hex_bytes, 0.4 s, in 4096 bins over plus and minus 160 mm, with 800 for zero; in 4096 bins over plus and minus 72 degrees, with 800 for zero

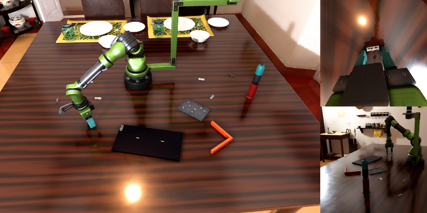R -352 851 757, 10 99 7, 56 1 -83, 45. Camera 865, 0 70 71, 100 0 0

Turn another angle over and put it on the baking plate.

800800800800800800C2B
